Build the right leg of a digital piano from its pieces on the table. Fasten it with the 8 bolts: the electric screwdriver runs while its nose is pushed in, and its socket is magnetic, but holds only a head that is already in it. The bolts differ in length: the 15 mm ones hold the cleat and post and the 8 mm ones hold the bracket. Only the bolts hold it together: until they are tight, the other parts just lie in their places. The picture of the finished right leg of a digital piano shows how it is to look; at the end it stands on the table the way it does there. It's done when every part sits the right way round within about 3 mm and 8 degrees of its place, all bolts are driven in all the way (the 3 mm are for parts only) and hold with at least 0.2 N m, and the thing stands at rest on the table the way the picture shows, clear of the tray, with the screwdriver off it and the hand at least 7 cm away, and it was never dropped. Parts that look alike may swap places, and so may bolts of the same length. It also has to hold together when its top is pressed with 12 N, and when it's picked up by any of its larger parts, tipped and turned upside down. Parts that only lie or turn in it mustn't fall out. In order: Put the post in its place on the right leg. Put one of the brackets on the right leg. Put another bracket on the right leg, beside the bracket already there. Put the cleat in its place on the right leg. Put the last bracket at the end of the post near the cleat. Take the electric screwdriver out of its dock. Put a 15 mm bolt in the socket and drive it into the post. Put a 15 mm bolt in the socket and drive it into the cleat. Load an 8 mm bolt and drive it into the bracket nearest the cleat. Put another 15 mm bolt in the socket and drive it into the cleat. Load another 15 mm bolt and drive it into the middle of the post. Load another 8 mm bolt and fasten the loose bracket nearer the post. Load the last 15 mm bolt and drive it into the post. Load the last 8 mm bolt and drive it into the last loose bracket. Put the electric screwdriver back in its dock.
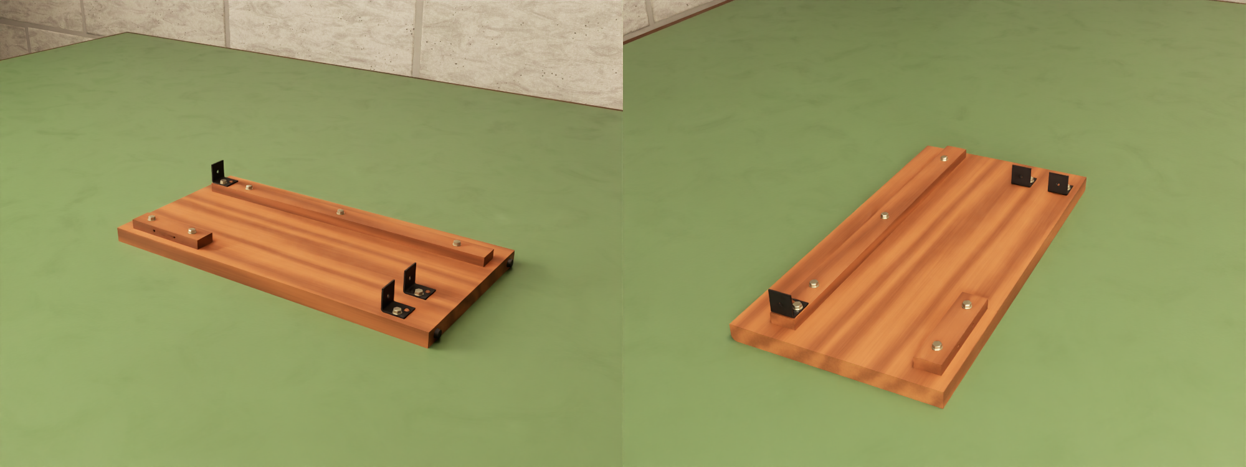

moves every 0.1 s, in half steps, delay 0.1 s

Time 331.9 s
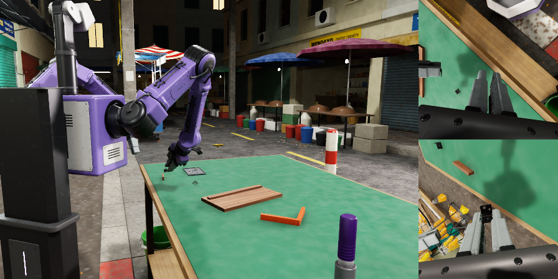C509 R461589598454573551545568442016e488475531 L414576620530589466440546566010e350477590

R633514462478502482500
R631512462476502482500
R633510462476502482500
R635508462478502480500 L500500500
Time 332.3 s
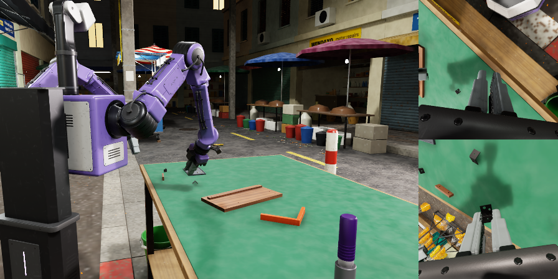C509 R483592591462583541550556434016e481473537 L414576620530589466440546566010e350477590

R633508462478502480500
R633508462478502480500
R633512460478502482500
R635514460478502482500e505544546
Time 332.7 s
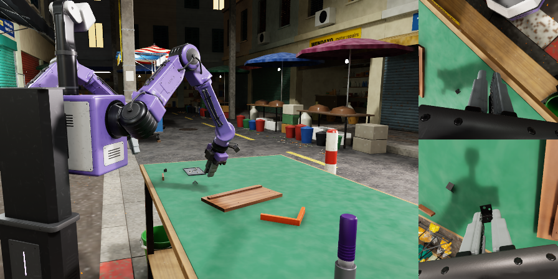C509 R505593585472591531554542427016e480476543 L415576620530589466440546566010e350477590

R633514460478502480500e501554554
R631512462478502480500e501560556
R631512464480502480500e505570554
R632510466480502480500e513580552
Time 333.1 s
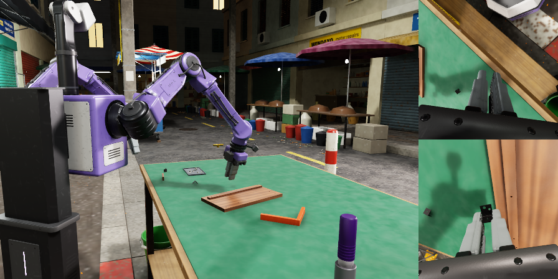C509 R528595579481596519557527422016e481486551 L415576620530589466440546566010e350477590

R634512466480502480500
R634512466480502480500e528592532
R629516464480502480500
R620520466482502482500e538598511
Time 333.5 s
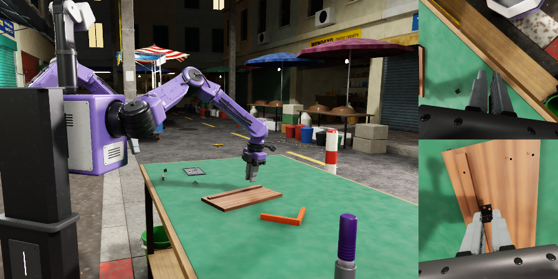C509 R547597574490599509558513419016e484496556 L415576620530589466440546566010e350476590

R596530473486502486500e536590503
R568540481492502490500
R538542489496500492500
R516534496
